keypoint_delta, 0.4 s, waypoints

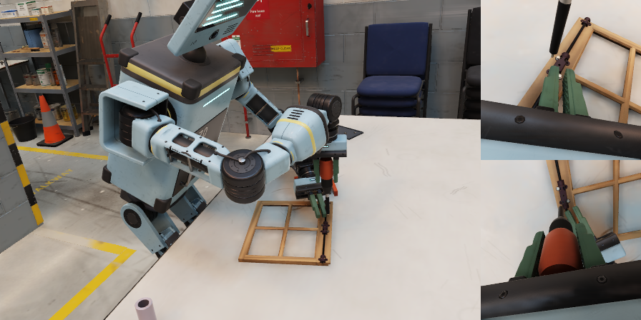R 177 580 1080, 0 100 1, -98 0 21, 38. L 160 713 1107, 9 45 -89, -99 0 -11, 7. Base. Camera 755, -5 42 91, 99 11 0

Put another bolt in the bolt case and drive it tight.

R500510499463500508537500492 L490495493495531517504531518 B500500500
